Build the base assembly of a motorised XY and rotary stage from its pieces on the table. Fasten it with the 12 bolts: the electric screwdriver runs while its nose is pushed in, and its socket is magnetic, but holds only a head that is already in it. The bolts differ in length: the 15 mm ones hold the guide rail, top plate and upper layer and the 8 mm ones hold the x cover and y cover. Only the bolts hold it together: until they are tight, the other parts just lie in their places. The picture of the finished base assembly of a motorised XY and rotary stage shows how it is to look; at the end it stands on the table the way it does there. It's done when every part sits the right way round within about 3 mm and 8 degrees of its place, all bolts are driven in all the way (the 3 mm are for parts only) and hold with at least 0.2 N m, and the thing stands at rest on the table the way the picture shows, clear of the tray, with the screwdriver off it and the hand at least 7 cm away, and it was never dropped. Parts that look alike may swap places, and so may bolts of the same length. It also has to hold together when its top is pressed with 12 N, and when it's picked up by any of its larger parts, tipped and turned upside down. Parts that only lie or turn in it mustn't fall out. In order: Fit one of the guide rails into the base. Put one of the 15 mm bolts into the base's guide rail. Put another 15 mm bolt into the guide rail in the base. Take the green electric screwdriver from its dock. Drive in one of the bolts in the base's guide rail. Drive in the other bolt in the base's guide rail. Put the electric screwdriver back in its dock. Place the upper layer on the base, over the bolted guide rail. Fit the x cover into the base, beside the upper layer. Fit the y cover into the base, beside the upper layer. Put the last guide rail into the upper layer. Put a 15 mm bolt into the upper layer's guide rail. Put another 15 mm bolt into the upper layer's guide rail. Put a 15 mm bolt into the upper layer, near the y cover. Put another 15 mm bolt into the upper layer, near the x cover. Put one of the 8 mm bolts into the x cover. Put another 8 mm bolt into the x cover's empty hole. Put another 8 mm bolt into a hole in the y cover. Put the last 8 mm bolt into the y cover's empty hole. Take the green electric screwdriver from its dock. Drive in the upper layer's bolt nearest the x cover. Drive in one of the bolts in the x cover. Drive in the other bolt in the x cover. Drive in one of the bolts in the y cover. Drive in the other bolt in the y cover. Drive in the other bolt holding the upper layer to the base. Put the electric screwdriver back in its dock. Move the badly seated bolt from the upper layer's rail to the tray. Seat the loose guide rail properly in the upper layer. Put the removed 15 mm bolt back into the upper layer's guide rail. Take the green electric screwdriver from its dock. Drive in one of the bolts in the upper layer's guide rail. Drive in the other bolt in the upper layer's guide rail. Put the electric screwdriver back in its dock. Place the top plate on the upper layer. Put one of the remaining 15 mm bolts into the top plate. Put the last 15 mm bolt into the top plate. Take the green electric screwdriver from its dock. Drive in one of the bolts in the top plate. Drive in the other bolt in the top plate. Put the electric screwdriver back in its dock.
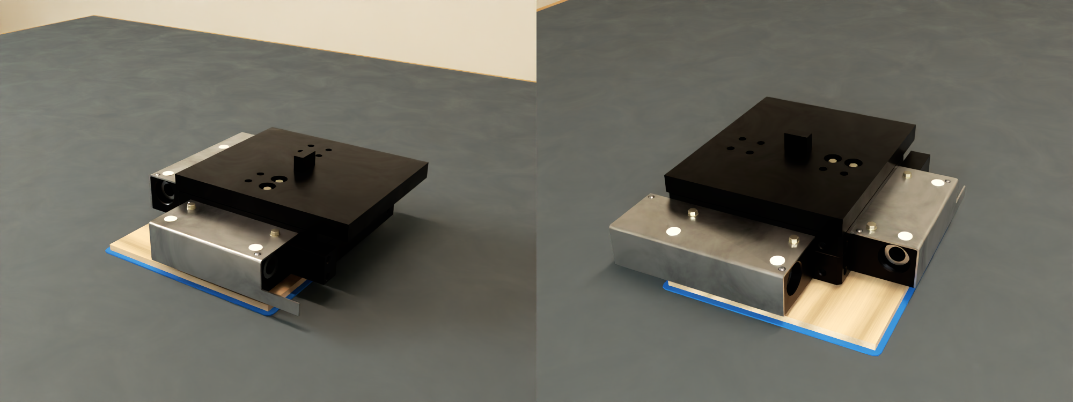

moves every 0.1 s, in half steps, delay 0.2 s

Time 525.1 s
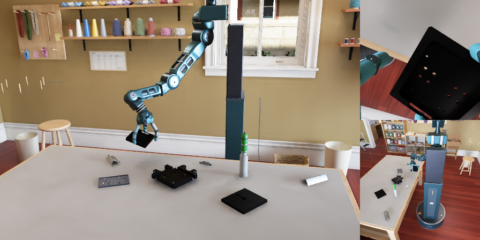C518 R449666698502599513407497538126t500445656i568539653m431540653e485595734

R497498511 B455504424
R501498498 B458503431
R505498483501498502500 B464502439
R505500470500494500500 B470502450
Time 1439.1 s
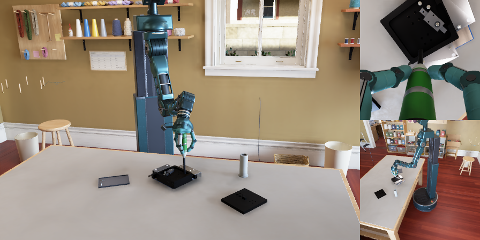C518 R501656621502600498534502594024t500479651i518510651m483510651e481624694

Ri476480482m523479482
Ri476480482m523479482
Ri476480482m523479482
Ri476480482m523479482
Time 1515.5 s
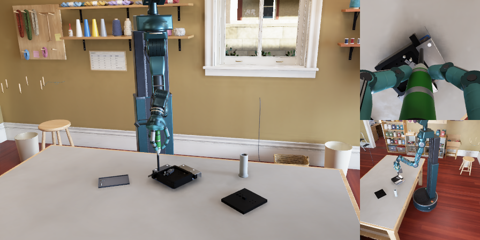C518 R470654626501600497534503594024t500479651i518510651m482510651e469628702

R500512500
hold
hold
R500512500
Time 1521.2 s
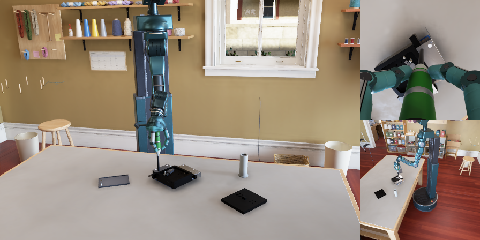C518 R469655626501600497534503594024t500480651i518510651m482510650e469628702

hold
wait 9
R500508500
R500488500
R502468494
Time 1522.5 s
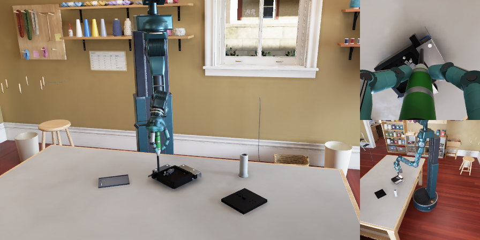C518 R469655626501600497534503594024t500479651i518510651m482510650e469628702

R510456484
R520456473m528483480
R531482458
R535508453
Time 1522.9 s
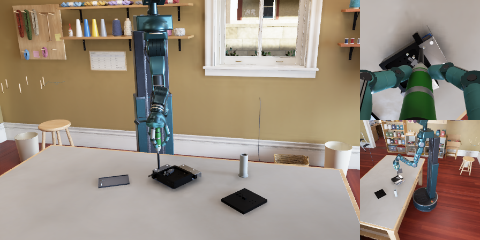C518 R471648624501600497534502594024t500479651i518510651m482510651e470627698

R526526467
R512528483
hold
hold
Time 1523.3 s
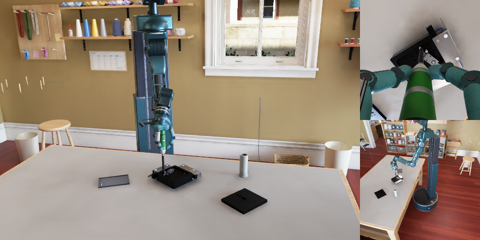C518 R476651616501600498534502594024t500479651i518510651m482510651e472624691

hold
hold
hold
R500500500
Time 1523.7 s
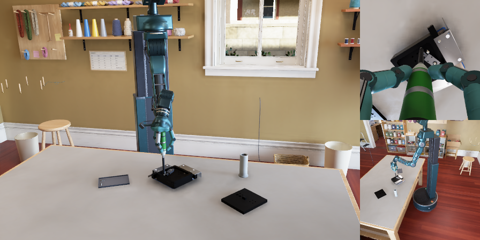C518 R476652616501600497534502594024t500479651i518510651m482510651e472624692

hold
hold
hold
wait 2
R502498501
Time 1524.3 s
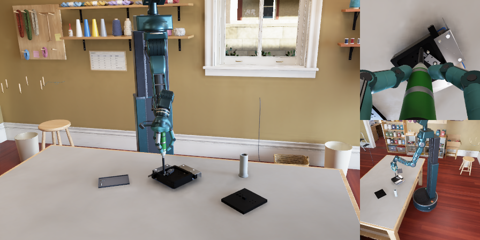C518 R477652616501600497534502594024t500479651i518510651m482510651e472624692

Rm528483480
R502498501m528483480
Rm528483480
Rm528483480
Rm528483480
Rm528483480
Rm528483480
Rm528483480
R500500500m528483480
R500506500m528483480
R500512500m528483480
R500512500m528483480
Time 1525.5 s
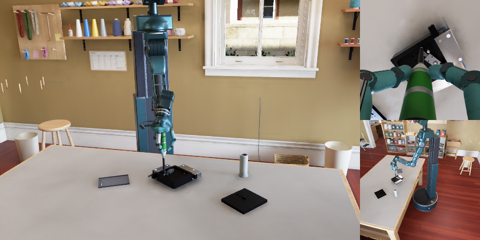C518 R477652616501600497534502594024t500479651i518510651m482510651e473624692

R501512503m528483480
Rm528483480
Rm528483480
R500510500m528483480
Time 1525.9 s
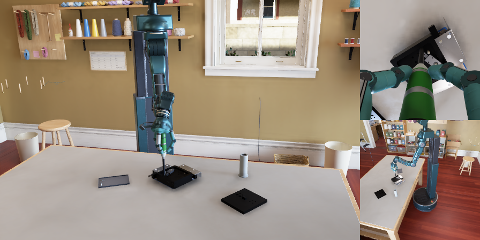C518 R477653616501600497534503594024t500479651i518510651m482510651e472624693

Rm528483480
Rm528483480
R501512504m528483480
R499512502m528483480
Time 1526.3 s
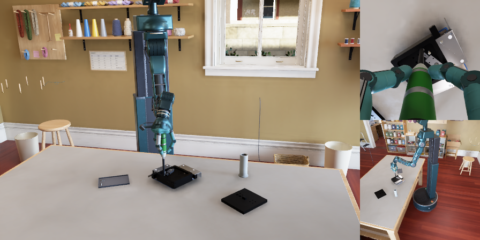C518 R477654615500600497534503594024t500479651i518510651m483510651e472625693

R500512500m528483480
R500512500m528483480
R500510500m528483480
R500512500m528483480
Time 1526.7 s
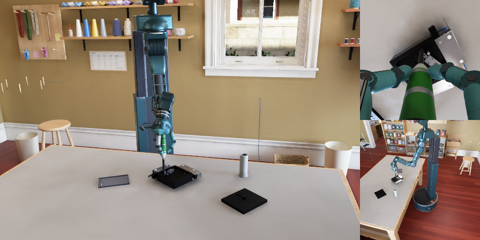C518 R477654616501600497534503594024t500480651i518510651m482510651e472625693

Rm528483480
Rm528483480
Rm528483480
R500512500m528483480
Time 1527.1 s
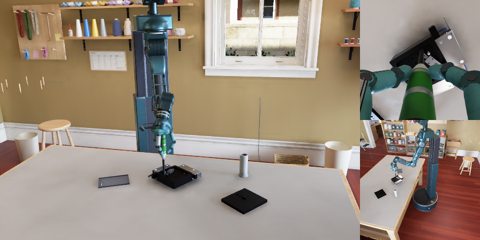C518 R477655616501600497534502594024t500480651i518510651m482510651e472625693

Rm528483480
Rm528483480
Rm528483480
R499512502m528483480
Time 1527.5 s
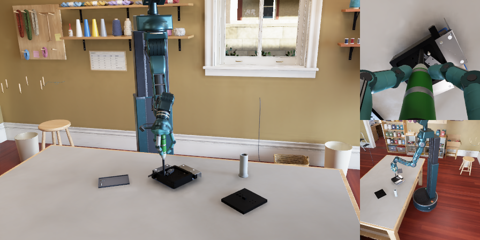C518 R477655616501600497534502594024t500480651i518510651m482510651e472625693

Rm528483480
Rm528483480
R502512501m528483480
Rm528483480
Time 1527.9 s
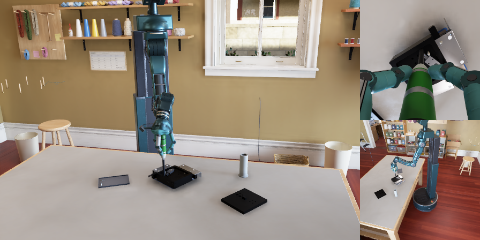C518 R477655616501600497534502594024t500480651i518510651m482510651e472625693

hold
hold
hold
R499512502t500522489
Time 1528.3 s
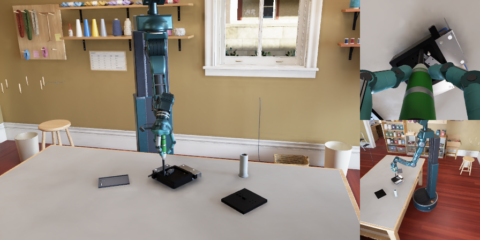C518 R477655616501600497534503594024t500480651i518510651m482510651e472625693

hold
hold
R500512500
R500514500
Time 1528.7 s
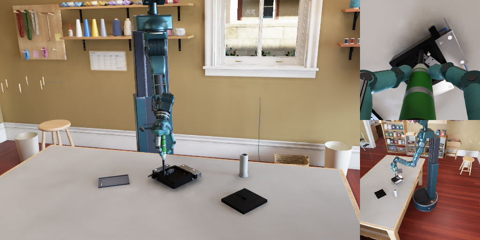C518 R477655616501600497534503594024t500479651i518510651m482510651e472625693

hold
hold
hold
hold
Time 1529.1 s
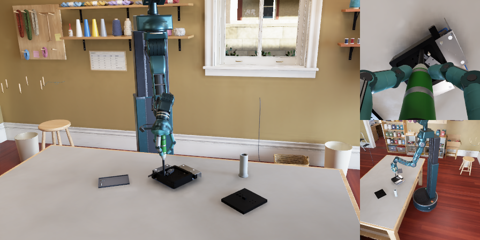C518 R477656616501600497534503594024t500480651i518510651m482510651e472625693

hold
hold
hold
hold
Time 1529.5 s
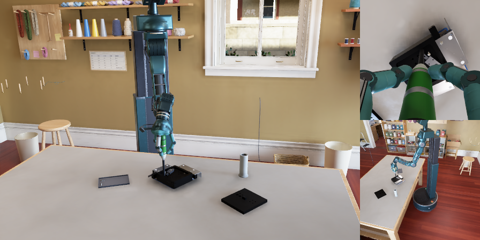C518 R477656616501600497534503594024t500480651i518510651m482510651e472625693

hold
hold
R501512503
hold
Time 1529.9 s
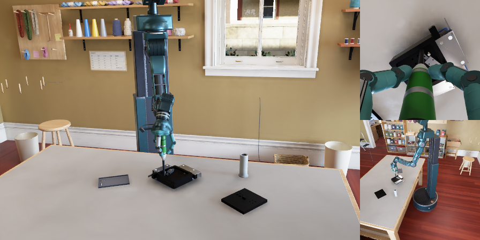C518 R477656616501600497534503594024t500480651i518510651m482510651e472625693

hold
R500512500
Rt500522488
hold
